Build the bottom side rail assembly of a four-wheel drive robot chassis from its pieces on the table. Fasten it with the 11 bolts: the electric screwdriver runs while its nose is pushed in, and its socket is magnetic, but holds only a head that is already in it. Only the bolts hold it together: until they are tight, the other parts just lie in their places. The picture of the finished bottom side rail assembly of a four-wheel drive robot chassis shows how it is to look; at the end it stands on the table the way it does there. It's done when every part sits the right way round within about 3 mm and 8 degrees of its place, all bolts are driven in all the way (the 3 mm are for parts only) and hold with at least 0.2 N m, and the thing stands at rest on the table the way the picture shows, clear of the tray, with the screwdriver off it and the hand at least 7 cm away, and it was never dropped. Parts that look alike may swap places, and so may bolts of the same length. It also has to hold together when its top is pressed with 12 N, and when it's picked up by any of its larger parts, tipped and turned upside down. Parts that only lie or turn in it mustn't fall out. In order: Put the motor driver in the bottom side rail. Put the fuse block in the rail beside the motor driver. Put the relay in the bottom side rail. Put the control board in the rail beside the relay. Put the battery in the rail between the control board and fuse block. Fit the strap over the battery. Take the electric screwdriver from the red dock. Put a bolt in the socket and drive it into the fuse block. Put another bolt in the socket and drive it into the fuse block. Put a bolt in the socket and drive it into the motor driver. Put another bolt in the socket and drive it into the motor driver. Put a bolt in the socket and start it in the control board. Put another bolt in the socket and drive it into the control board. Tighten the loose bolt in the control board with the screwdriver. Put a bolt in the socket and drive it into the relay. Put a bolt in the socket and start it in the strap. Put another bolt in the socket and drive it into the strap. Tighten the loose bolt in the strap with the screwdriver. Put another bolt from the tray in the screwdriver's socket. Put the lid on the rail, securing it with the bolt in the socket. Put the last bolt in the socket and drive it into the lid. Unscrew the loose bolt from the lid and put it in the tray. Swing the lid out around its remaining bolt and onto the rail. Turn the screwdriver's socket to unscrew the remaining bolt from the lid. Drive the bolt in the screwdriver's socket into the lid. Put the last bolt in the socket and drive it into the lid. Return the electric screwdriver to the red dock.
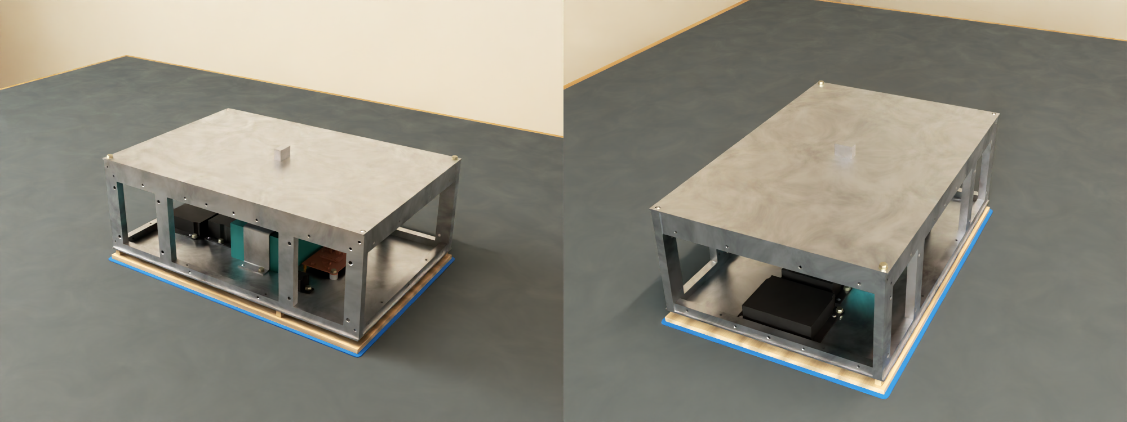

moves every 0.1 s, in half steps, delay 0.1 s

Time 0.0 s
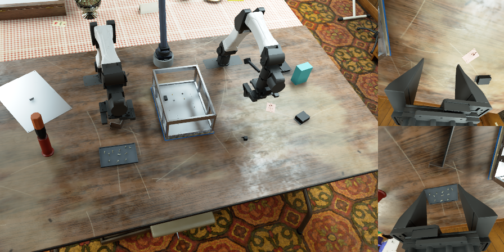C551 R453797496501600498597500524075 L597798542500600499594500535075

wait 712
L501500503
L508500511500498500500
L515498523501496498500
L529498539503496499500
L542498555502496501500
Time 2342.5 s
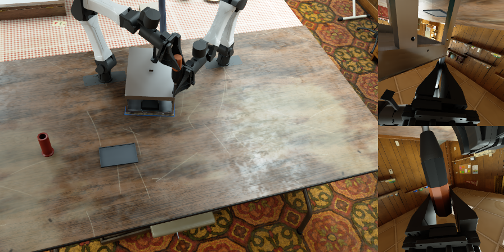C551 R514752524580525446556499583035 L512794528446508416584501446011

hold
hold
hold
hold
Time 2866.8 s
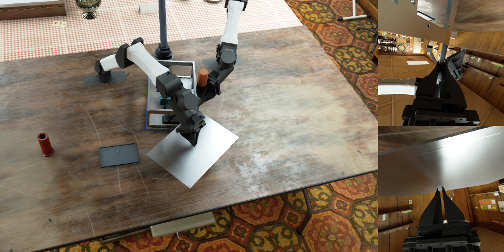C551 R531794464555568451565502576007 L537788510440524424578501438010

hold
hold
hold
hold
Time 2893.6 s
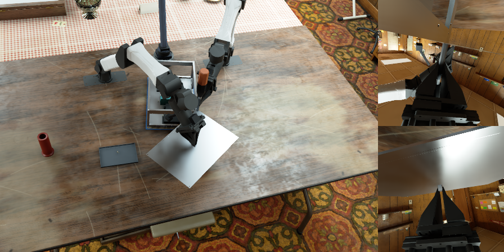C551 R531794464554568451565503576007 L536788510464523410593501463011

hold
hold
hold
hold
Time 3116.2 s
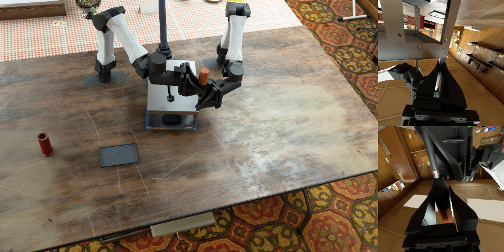C551 R537766509600501496504501600036 L536794509418508443557500418011

L504498500501460503500
L504498500503460504500
L503498499503458504500
L502496501503458504500
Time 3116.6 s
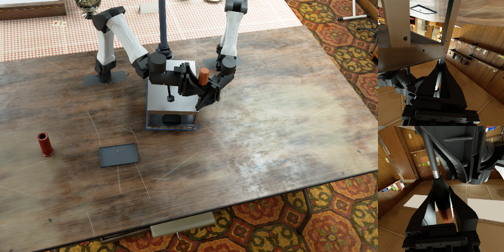C551 R537766509600501496504501600036 L536794509438508422578501438011

L504496502501458503500
L504496502501462503500
L502498501501468503500
L501498503499476502500
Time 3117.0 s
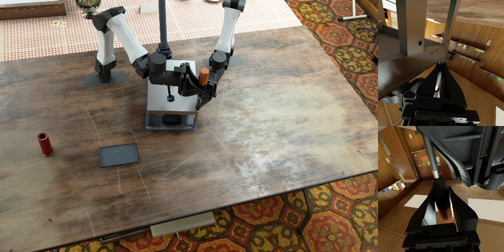C551 R537766509600500496504500600036 L536794510461508408592501461011

hold
hold
L499500502500498500500
hold
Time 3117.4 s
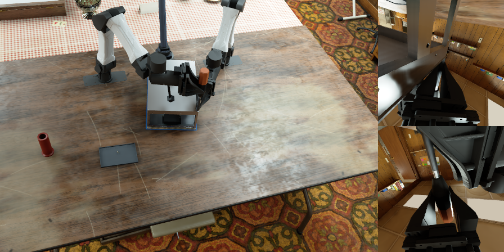C551 R537766509600500497503501600036 L536794510468508405595501468011

hold
hold
hold
L500498500500500500515
L502498501500500500507
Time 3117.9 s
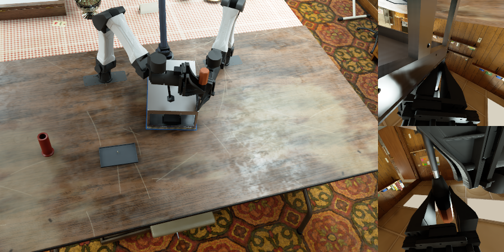C551 R537766509600500497503501600036 L536794510469508405595501469013

hold
L500500500
hold
L500500500500506500500
L500500500500516500500
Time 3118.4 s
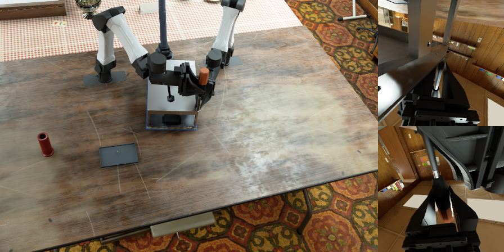C551 R537766509600500497503501600036 L536794510469508405595501469018

L498502499499526497500
L499502497499534497500
L497504496499538497500
L496504498499540497500
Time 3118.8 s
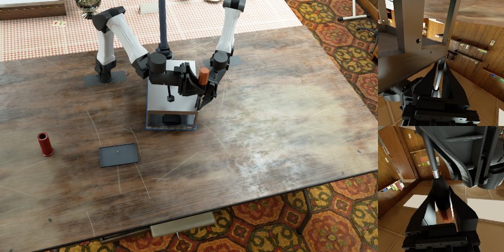C551 R537766509600500497503501600036 L537794510453507412588501453018

L498504499499540497500
L499504502499540497500
L499504502499540497500
L497506501502540496500
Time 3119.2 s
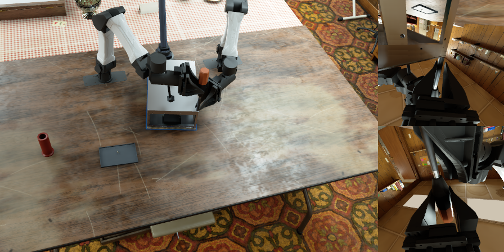C551 R537766509600500497503501600036 L537794509434507425575500434018

L497506501502540496500
L497506501501540498500
L500506500501534498500
L500504500501524498500
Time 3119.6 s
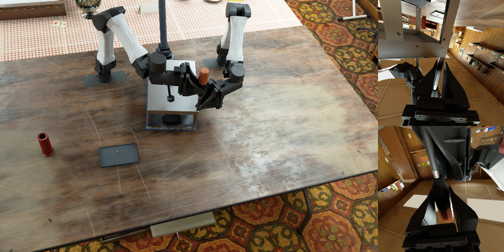C551 R537766509600500497503501600036 L537794509415507448552500415018

L500504500501514498500
hold
hold
L500500500500502500483
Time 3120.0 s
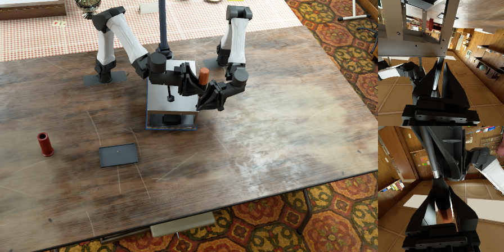C551 R537766509600500497503501600036 L537794508411508455545500411018

hold
L499500502500500500500
hold
hold
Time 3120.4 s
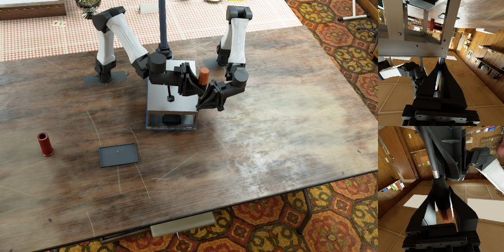C551 R537766509600500496504501600036 L537794509410508456544500410011

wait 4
L504500497502492501500
L504500497502484501500
L504500497502472501500
L505498498501464503500
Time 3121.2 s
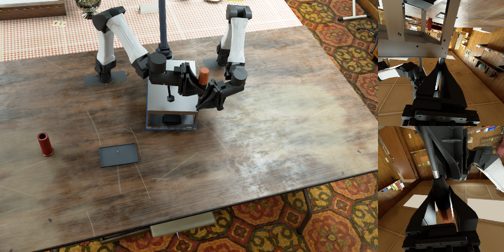C551 R537766509600500496504501600036 L537794509413508452549500413010

L506498496501460503500
L505498498503458504500
L505498498503458504500
L505498498501458503500
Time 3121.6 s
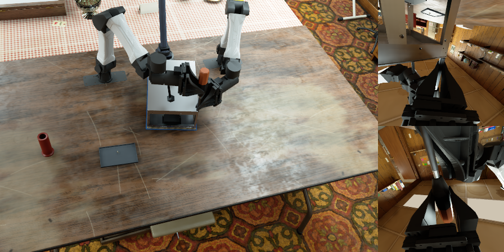C551 R537766509600500496504501600036 L537794509428507432569500427010

L505498498501458503500
L505498498501458503500
L504498500503458504500
L504496500501458503500
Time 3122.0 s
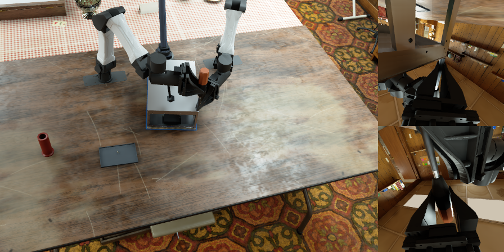C551 R537766509600500496504501600036 L537794510448508415585501448010

L504496502501464503500
R504464497484500487500 L502496501501472503500
L500498500499484502500
L500498500
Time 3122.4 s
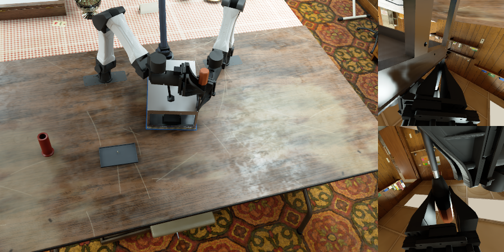C551 R536766509600500496504500600036 L537794510466508406594501466010

hold
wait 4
L500496500499500502515
L500498500499500502507
L498498499
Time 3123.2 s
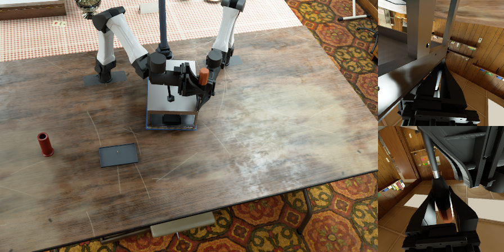C551 R536766509600500496504501600036 L537794510469508405595501469015

hold
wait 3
L498498499500504500500
L498498499500512500500
R503464495 L496500498499524497500
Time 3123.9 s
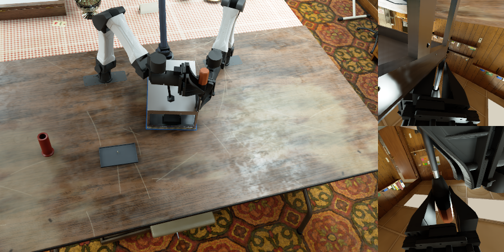C551 R537766509600500496504501600036 L536794510468508406595501468017

L499502497499534497500
L498504499499540497500
L498506499499540497500
L500506500499540497500
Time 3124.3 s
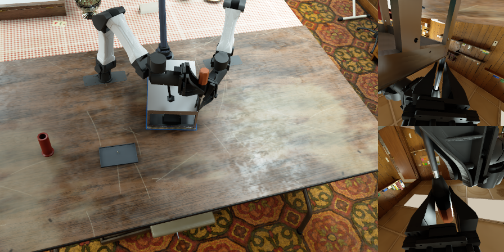C551 R537766509600500496504501600036 L536794509450507414587501450017

L500506500502540496500
L497506501502540496500
L497506501499540497500
L497506501499540497500
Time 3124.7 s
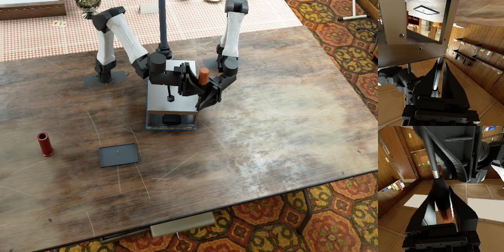C551 R537766509600500496504501600036 L537794509430508429571500429017

L497504501501540498500
L499504502501534498500
L499504502501526498500
L500504500501516498500
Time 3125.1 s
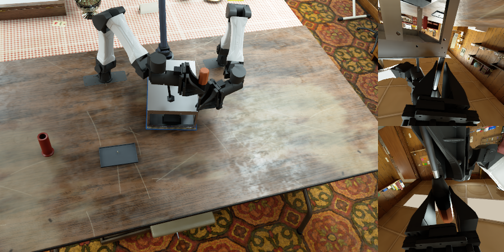C551 R537766509600500496504501600036 L537794509414507449551500414017

hold
hold
L500500500500500500483
hold
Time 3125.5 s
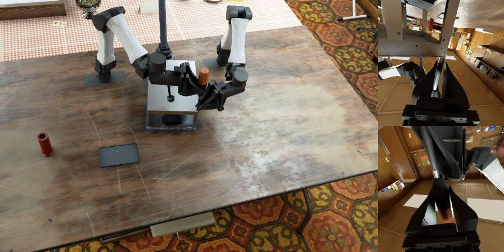C551 R537766509600500496504501600036 L537794509411508455545500411017

hold
hold
hold
hold
hold
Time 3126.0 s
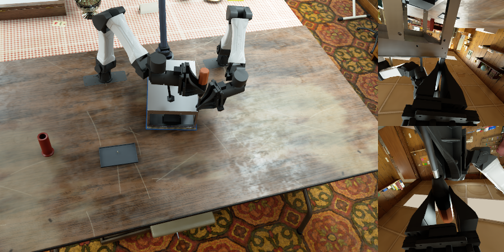C551 R537766509600500496504501600036 L537794509410508456544500410011

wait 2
L503500499500492500500
L503500499502484501500
L504500497502474501500
L504500497501466503500
L505500498503460504500
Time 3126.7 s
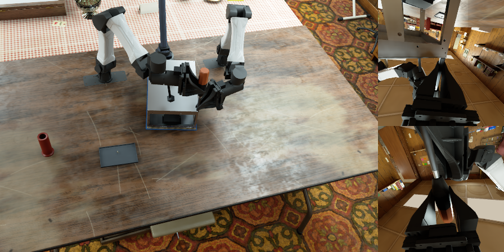C551 R537766509600500496504501600036 L537794509414508449551500414011

L505500498503458504500
L505500498503460504500
L505500498503458504500
L505500498503458504500
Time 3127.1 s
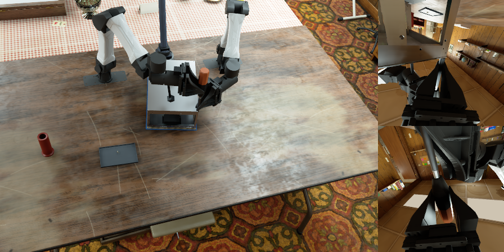C551 R537766509600500496504501600036 L537794509429507430571500429011

L505498498503458504500
L504498500503456504500
L504496500503456504500
L504496500501464503500
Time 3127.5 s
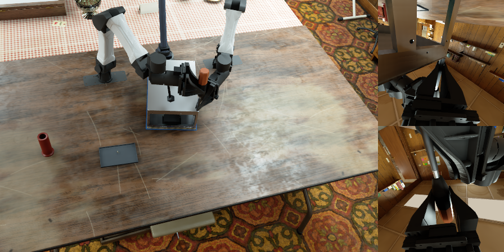C551 R536766509600500496504500600036 L537794510450508414587501450011

L503496499501472503500
L500496500499484502500
hold
hold
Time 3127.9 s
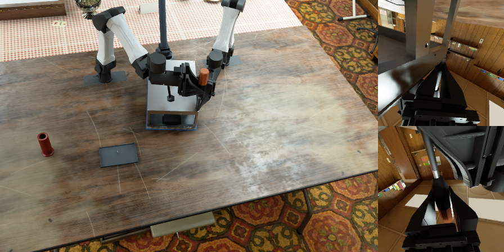C551 R536766509600500495505500600036 L536794510467508406594501467011

hold
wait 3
L500496500499498502515
L500496500499498502507
hold
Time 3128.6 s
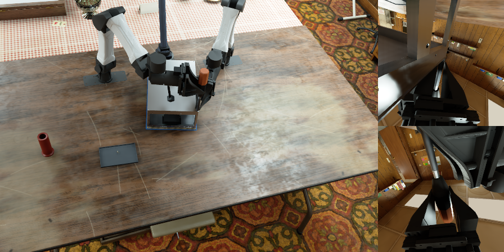C551 R536766509600500496504500600036 L536794510468508405595501468025

hold
L502496501
hold
hold
L501498498500504500500
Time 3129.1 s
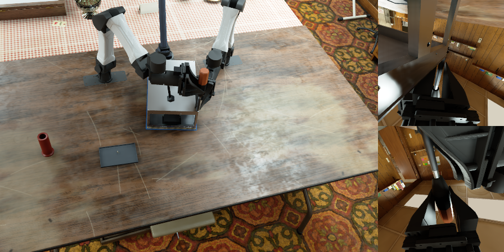C551 R536766509600500496504500600036 L536794510469508405595502469018

L499498497498512499500
L498500499499522497500
L498502499499532497500
L498504499499538497500
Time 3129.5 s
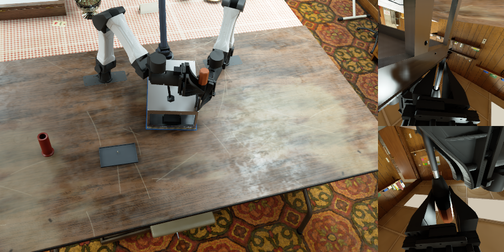C551 R536766509600500496504500600036 L536794510462508408592501462018

L497506501499540497500
L499506502499540497500
L497504501499540497500
L497504501499540497500
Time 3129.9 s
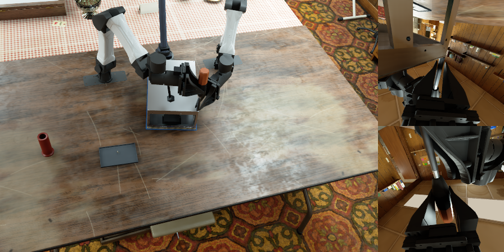C551 R536766509600500496504501600036 L537794509440507420580501440018

L498504499499540497500
L498504499502540496500
L497504501502540496500
L499504502501534498500
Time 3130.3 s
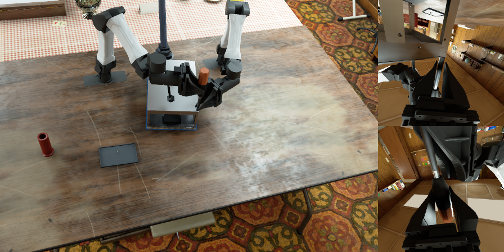C551 R536766509600500496504501600036 L537794509424507436564500423018

L499504502501528498500
L499502502501518498500
hold
hold
